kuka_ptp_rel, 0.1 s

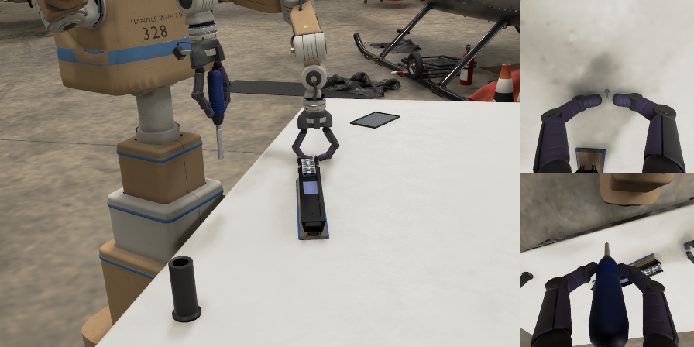R joints 122 24 -113 111 -69 17 85, 389 -191 230, 9 2 -100, 0 100 2, 26, tips 0 -21 145, 0 21 146. L joints 84 5 -118 63 -61 6 11, 440 146 0, 0 0 -100, 78 63 0, 14, tips 0 15 130, 0 -15 131. Torso joints 498. Base. Camera 1182 -1134 558, -55 75 -37, 82 57 -6

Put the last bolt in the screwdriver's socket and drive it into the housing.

R: GRIP(11.2)
L: PTP_REL {A1 -0.11, A2 0.16, A3 0.01, A4 0.25, A5 0.09, A6 -0.21, A7 0.06}
L: GRIP(13.4)
